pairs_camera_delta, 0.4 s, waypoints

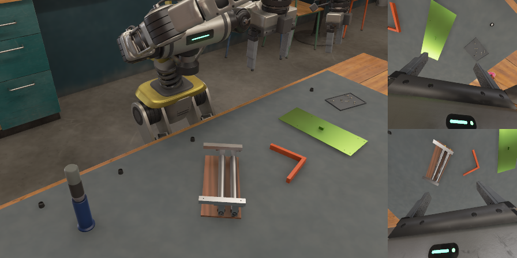R 190 -184 884, -1 81 59, 80 -35 49, 110. L 513 -309 1266, 7 87 49, 58 -43 69, 110. Base. Camera 785, 1 -81 -59

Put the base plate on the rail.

R: position x=+0 y=+0 z=+0 | L: position x=+22 y=+100 z=+49 rotation rx=-0.7 ry=+1.0 rz=-0.9 | base forward=+0 left=+0 turn_left=+0.0
